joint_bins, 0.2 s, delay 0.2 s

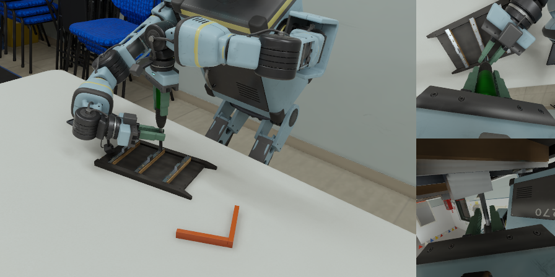R joints 91 10 -69 56 -46 98 -97, 453 30 836, -76 62 -20, -63 -78 0, 19. L joints 132 19 -95 104 100 -86 64, 454 30 920, 0 0 -100, -33 -94 0, 31. Torso joints 352. Base. Camera 1242 784 1461, -70 -51 -50, -63 77 8

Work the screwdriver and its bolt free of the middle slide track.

128 128 128 128 128 128 128 45 128 128 128 128 128 128 128 0 128 128 128 128
